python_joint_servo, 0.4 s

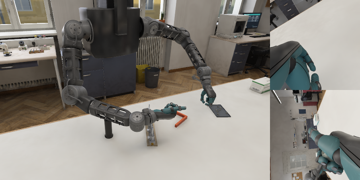R joints 23 17 -44 78 132 -47 26, 489 83 246, -34 81 47, 71 56 -43, 0, tips 66 95 80, 21 34 69, 4 31 61, -11 33 67. L joints -15 77 -18 100 71 -25 8, 432 451 63, -5 -11 -99, -99 15 3, 1, tips 17 -35 106, 18 -58 108, 6 -43 74, -10 -40 66. Torso joints 416. Base. Camera 997 -493 685, -74 49 -46, 55 84 1
right.servo_j([0.401, 0.297, -0.764, 1.361, 2.307, -0.819, 0.450])
right.gripper.move(0.000)
right.move_thumb(0.066, 0.095, 0.080)
right.move_index(0.021, 0.034, 0.069)
right.move_middle(0.004, 0.031, 0.061)
right.move_ring(-0.011, 0.033, 0.067)
left.servo_j([-0.268, 1.340, -0.317, 1.753, 1.245, -0.429, 0.138])
left.gripper.move(0.001)
left.move_thumb(0.017, -0.035, 0.106)
left.move_index(0.018, -0.058, 0.108)
left.move_middle(0.006, -0.043, 0.074)
left.move_ring(-0.010, -0.040, 0.066)
torso.move(0.416)
base.move(0.000, 0.000, 0.000)

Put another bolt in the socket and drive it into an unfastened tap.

right.servo_j([0.485, 0.222, -0.753, 1.142, 2.343, -0.693, 0.715])
right.move_thumb(0.063, 0.096, 0.080)
right.move_index(0.022, 0.036, 0.062)
right.move_middle(0.005, 0.035, 0.057)
right.move_ring(-0.012, 0.035, 0.061)
left.servo_j([-0.368, 1.242, -0.178, 1.599, 0.873, -0.408, 0.536])
left.move_thumb(0.017, -0.035, 0.107)
left.move_ring(-0.010, -0.040, 0.065)
